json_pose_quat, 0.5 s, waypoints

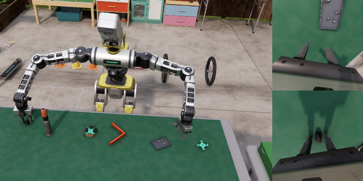R 382 -552 21, 0 0 -100, -14 99 0, 42. L 421 498 80, 1 -7 -100, -92 -39 2, 56. Base. Camera 1525 248 1286, -78 -4 -62, -9 99 5
{"right": {"position": [0.382, -0.552, 0.021], "rotation": [0.002, 0.069, -0.998, -0.001], "gripper": 0.042}, "left": {"position": [0.421, 0.498, 0.080], "rotation": [0.029, 0.832, -0.553, 0.024], "gripper": 0.056}, "base": [0.000, 0.000, 0.000]}

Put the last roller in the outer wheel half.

{"left": {"position": [0.424, 0.645, 0.081], "rotation": [-0.001, 0.942, -0.335, 0.000]}}
